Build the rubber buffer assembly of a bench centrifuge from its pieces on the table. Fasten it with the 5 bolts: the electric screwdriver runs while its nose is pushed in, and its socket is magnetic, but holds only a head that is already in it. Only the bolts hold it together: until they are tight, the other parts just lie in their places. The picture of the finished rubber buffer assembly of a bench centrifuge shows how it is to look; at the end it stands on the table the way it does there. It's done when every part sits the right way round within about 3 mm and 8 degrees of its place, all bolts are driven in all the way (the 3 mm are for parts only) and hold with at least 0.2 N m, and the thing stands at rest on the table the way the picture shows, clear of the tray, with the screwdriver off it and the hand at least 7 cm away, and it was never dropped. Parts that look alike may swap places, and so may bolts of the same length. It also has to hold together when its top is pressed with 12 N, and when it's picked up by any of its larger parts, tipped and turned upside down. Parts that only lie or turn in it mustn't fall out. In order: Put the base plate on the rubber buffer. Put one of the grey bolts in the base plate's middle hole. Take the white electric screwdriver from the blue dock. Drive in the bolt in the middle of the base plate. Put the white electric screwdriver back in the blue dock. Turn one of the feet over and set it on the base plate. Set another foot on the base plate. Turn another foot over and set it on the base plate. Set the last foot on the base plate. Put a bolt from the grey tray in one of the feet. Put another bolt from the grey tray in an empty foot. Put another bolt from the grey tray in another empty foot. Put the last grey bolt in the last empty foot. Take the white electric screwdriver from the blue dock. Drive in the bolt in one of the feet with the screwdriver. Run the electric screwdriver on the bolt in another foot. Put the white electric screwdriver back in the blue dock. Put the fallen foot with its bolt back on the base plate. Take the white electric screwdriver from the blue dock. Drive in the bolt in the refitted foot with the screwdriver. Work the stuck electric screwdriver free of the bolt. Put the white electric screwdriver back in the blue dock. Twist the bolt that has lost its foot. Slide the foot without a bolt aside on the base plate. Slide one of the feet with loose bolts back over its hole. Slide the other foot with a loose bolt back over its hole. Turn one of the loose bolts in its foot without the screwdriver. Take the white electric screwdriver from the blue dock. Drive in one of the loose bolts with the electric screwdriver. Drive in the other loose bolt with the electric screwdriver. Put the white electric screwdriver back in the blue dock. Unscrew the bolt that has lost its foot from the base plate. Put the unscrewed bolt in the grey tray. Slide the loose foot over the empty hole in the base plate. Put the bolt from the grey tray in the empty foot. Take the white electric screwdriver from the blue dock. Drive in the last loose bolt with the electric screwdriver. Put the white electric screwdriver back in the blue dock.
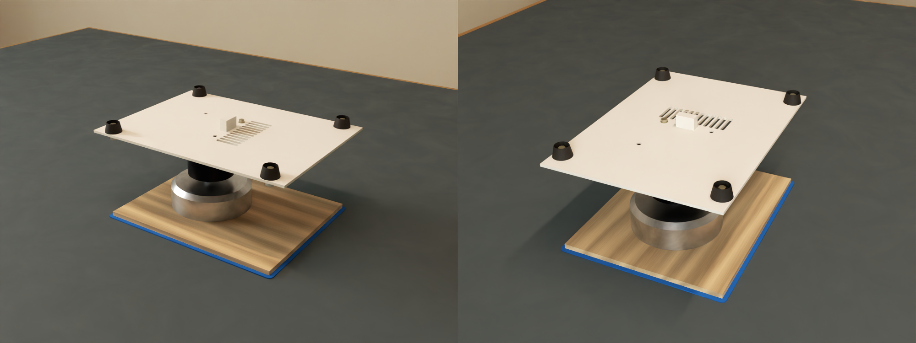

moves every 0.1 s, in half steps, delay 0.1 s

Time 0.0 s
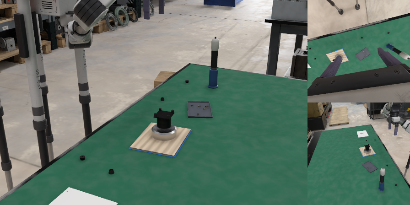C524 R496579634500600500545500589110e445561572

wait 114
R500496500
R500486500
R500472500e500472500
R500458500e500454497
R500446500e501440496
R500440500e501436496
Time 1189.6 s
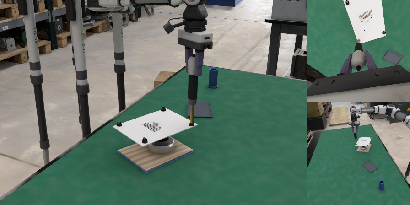C524 R527602532500600494446505584034e453553586

R502496497
R501496498
R501498498
hold
hold
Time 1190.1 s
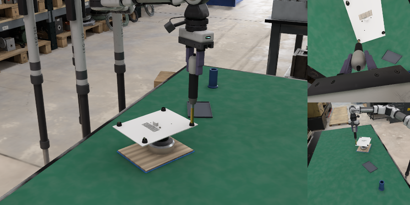C524 R527602532499600495446504584034e454553586

hold
hold
hold
hold
hold
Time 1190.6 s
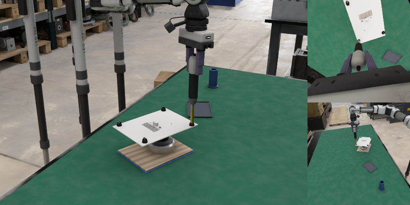C524 R527602532499600495446504584034e454553586

hold
hold
hold
hold
hold
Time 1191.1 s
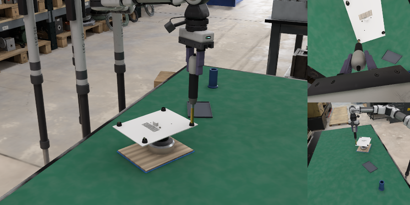C524 R527602532499600495446504584034e454553586

hold
hold
hold
hold
hold
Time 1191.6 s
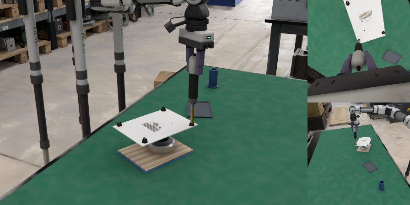C524 R527602532499600495446504584034e454553586

hold
hold
hold
hold
hold
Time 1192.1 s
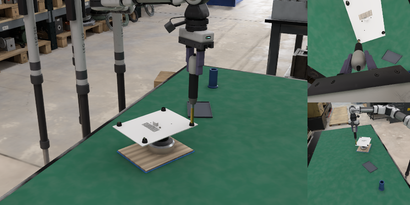C524 R527602532499600495446504584034e454553586

hold
hold
hold
hold
hold
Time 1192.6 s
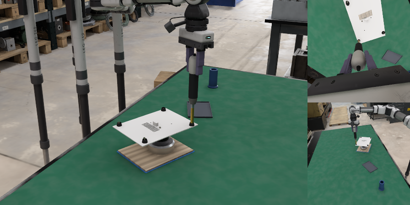C524 R527602532499600495446504584034e454553586

hold
hold
hold
hold
hold
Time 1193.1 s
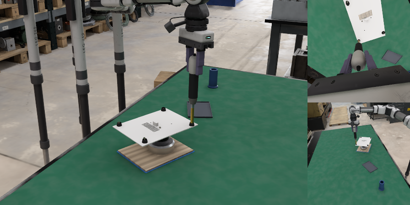C524 R527602532499600495446504584034e454553586

hold
hold
hold
hold
hold
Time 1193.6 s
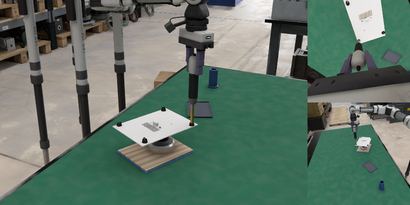C524 R527602532499600495446504584034e454553586

hold
hold
hold
hold
hold
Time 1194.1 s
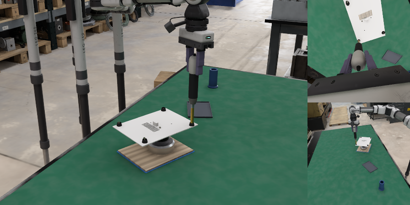C524 R527602532499600495446504584034e454553586

hold
hold
hold
hold
hold
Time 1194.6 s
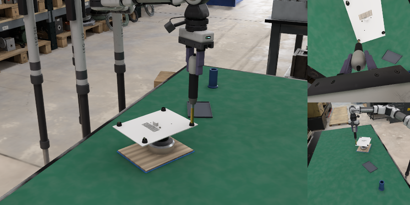C524 R527602532499600495446504584034e454553586

hold
hold
hold
hold
hold
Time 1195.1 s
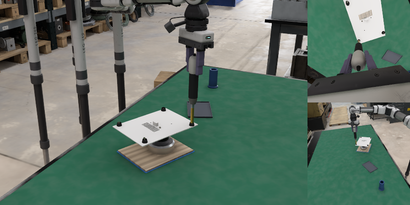C524 R527602532499600495446504584034e454553586

hold
hold
hold
hold
hold
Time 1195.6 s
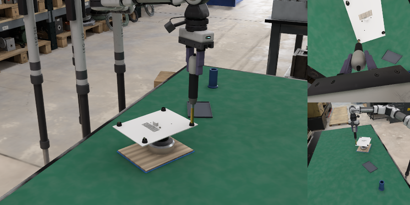C524 R527602532499600495446504584034e454553586

hold
hold
hold
hold
hold
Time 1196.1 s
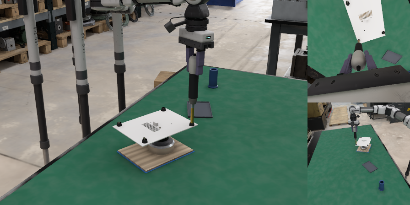C524 R527602532499600495446504584034e454553586

hold
hold
hold
hold
R500504500
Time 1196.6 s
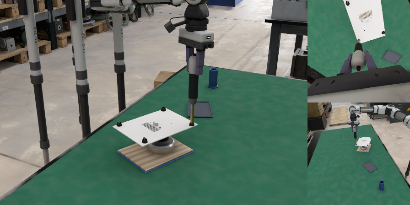C524 R527602532499600495446504584034e454553586

R500512500
R498518499
R497522498501500498500
R495520496502500497500
R495518494
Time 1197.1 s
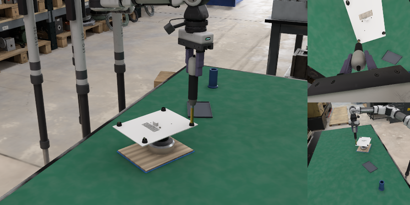C524 R527603532500600495444504583034e454553586

R493518492502502497500
R493520492504504495500
R492522491
R493522490
R493522490502500497500
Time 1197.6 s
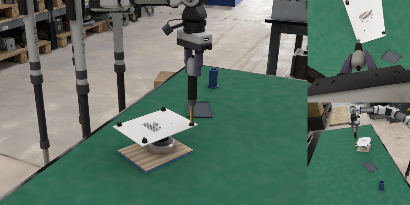C524 R526603531501600497445503584034e454554586

hold
hold
hold
hold
hold
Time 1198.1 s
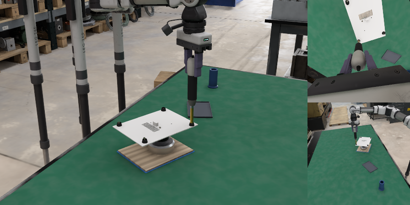C524 R526603531501600497445503584034e454554585

hold
hold
hold
hold
hold
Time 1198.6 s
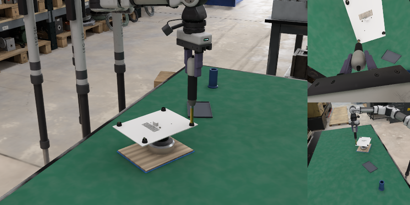C524 R526603531501600497445503584034e454554585

hold
hold
hold
hold
hold
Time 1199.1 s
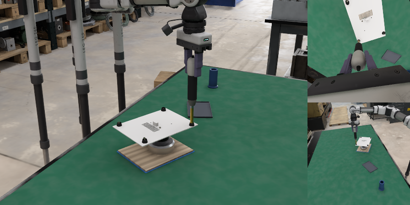C524 R526603531501600497445503584034e454554585

hold
hold
hold
hold
hold
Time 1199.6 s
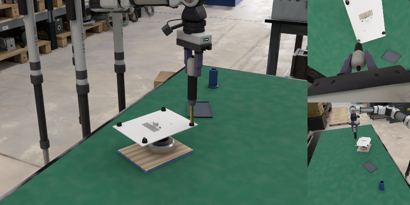C524 R526603531501600497445503584034e454554585

hold
hold
hold
hold
hold
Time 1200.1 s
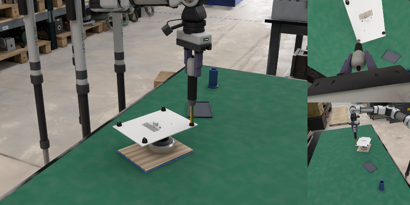C524 R526603531501600497445503584034e454554585

hold
R492522491
R490522490
R488524489502502497500
R487524488502502497500
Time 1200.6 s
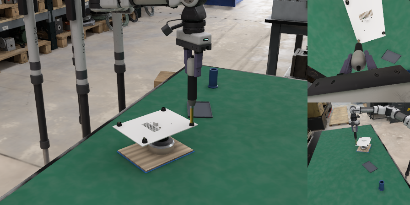C524 R526603531502600498445503584034e453554585

R487524488502500497500
R487524490
hold
hold
hold
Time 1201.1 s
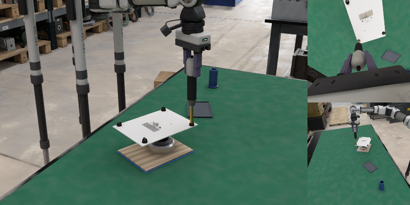C524 R526603531502600498445503583034e453555585

hold
hold
hold
R490524490501502498500
hold
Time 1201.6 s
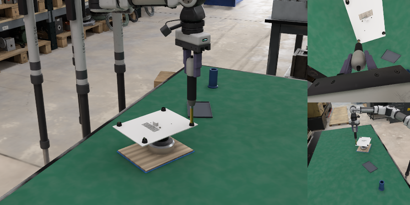C524 R526603530503600498445503583034e453555585

hold
hold
hold
hold
hold
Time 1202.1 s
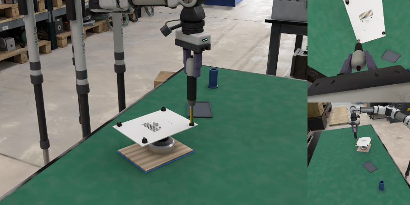C524 R526603530503600498445503583034e453555585

hold
hold
hold
hold
hold
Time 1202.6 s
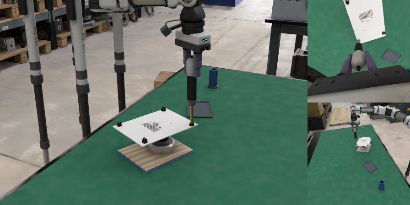C524 R526603530503600498445503583034e453555585

hold
hold
hold
hold
hold
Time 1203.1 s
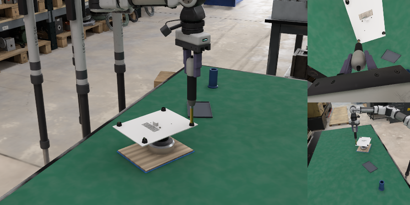C524 R526603530503600498445503583034e453555585

R489524492
R492522494498502499500
R495520496
R500518497499502502500
R501516498499500502500
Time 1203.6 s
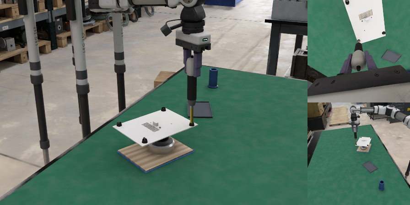C524 R526603531502600497445503584034e453554585

R502512501496500502500
R502508501
R503500502497502500500
R503496502499500502500
R502498501
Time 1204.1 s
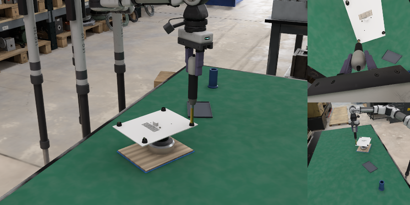C524 R527602532499600495446504584034e454553586

R500500500
hold
hold
hold
hold
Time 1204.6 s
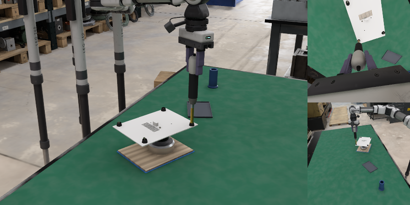C524 R527602532499600495445503584034e454553586

hold
hold
hold
hold
hold
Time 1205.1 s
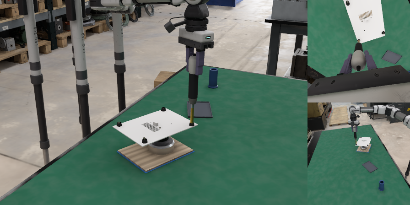C524 R527602532499600495445504584034e454553586

hold
hold
hold
hold
hold
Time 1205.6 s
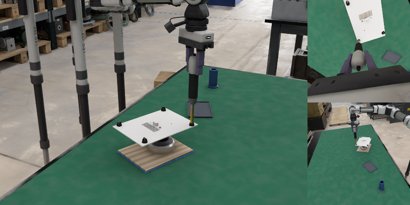C524 R527602532499600495445504584034e454553586

hold
hold
hold
hold
hold
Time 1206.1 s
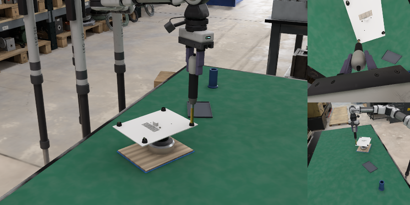C524 R527602532499600495445504584034e454553586

hold
hold
hold
hold
hold
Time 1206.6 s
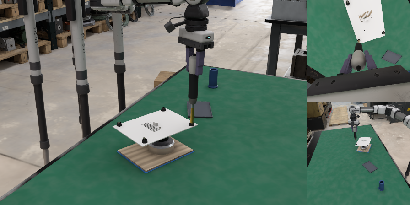C524 R527602532499600495445504584034e454553586

hold
hold
hold
hold
hold
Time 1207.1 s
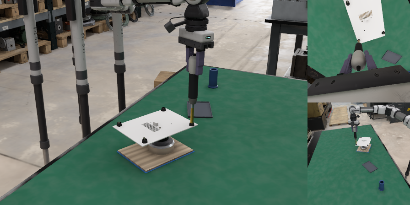C524 R527602532499600495445504584034e454553586

hold
hold
hold
hold
hold
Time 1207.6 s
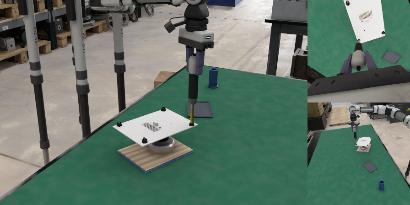C524 R527602532499600495445504584034e454553586

hold
hold
hold
hold
hold
